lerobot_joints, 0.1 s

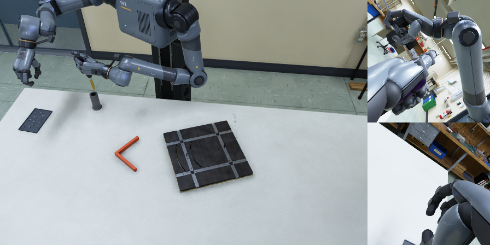R joints 49 60 -41 116 56 -74 40, 609 -150 274, 0 1 -100, 95 32 0, 12, tips 17 27 107, 26 66 109, 6 44 74, -13 40 67. L joints -6 16 -36 132 78 -33 35, 371 -127 288, -34 -93 17, -94 33 -8, 0, tips 68 -95 79, 25 -49 85, 6 -42 78, -13 -43 77. Torso joints 656. Base. Camera 1050 944 1087, -55 -41 -73, -59 81 0
{"right_j1.pos": 48.8, "right_j2.pos": 60.1, "right_j3.pos": -41.0, "right_j4.pos": 115.5, "right_j5.pos": 55.9, "right_j6.pos": -73.6, "right_j7.pos": 40.1, "right_grip.pos": 12, "right_thumb_x.pos": 17.4, "right_thumb_y.pos": 26.5, "right_thumb_z.pos": 107.4, "right_index_x.pos": 25.7, "right_index_y.pos": 65.9, "right_index_z.pos": 108.7, "right_middle_x.pos": 5.6, "right_middle_y.pos": 43.6, "right_middle_z.pos": 74.4, "right_ring_x.pos": -13.1, "right_ring_y.pos": 40.1, "right_ring_z.pos": 66.5, "left_j1.pos": -6.3, "left_j2.pos": 16.2, "left_j3.pos": -36.1, "left_j4.pos": 131.6, "left_j5.pos": 78.3, "left_j6.pos": -33.4, "left_j7.pos": 34.9, "left_grip.pos": 0, "left_thumb_x.pos": 67.7, "left_thumb_y.pos": -94.8, "left_thumb_z.pos": 79.1, "left_index_x.pos": 24.8, "left_index_y.pos": -49.3, "left_index_z.pos": 85.5, "left_middle_x.pos": 5.6, "left_middle_y.pos": -41.9, "left_middle_z.pos": 78.2, "left_ring_x.pos": -13.2, "left_ring_y.pos": -43.3, "left_ring_z.pos": 76.6, "t1.pos": 655.6, "forward.pos": 0.0, "left.pos": 0.0, "turn_left.pos": 0.0}

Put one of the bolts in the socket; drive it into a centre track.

{"right_j1.pos": 49.0, "right_j2.pos": 59.8, "right_j3.pos": -41.1, "right_j4.pos": 115.4, "right_j5.pos": 55.7, "right_j6.pos": -73.7, "right_j7.pos": 40.3, "right_grip.pos": 13, "right_thumb_x.pos": 17.4, "right_thumb_y.pos": 26.5, "right_thumb_z.pos": 107.4, "right_index_x.pos": 25.9, "right_index_y.pos": 66.0, "right_index_z.pos": 108.7, "right_middle_x.pos": 5.6, "right_middle_y.pos": 43.6, "right_middle_z.pos": 73.8, "right_ring_x.pos": -13.3, "right_ring_y.pos": 40.0, "right_ring_z.pos": 66.0, "left_j1.pos": -6.3, "left_j2.pos": 16.3, "left_j3.pos": -36.1, "left_j4.pos": 131.7, "left_j5.pos": 78.1, "left_j6.pos": -33.4, "left_j7.pos": 35.0, "left_grip.pos": 0, "left_thumb_x.pos": 67.2, "left_thumb_y.pos": -95.3, "left_thumb_z.pos": 79.3, "left_index_x.pos": 24.9, "left_index_y.pos": -48.5, "left_index_z.pos": 82.2, "left_middle_x.pos": 5.6, "left_middle_y.pos": -42.7, "left_middle_z.pos": 73.8, "left_ring_x.pos": -13.2, "left_ring_y.pos": -43.0, "left_ring_z.pos": 74.0, "t1.pos": 655.7, "forward.pos": 0.0, "left.pos": 0.0, "turn_left.pos": 0.1}
